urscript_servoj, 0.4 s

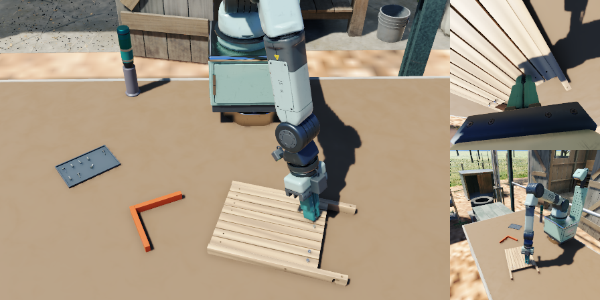R joints -4 56 11 113 -41 -1 3, 461 114 38, 20 21 -96, -73 69 0, 6. Camera 1209 -91 915, -74 0 -67, 1 100 0
servoj([-0.0673, 0.9706, 0.1965, 1.9646, -0.7072, -0.0248, 0.0567])
rq_move(239)

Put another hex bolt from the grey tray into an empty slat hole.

rq_move(198)
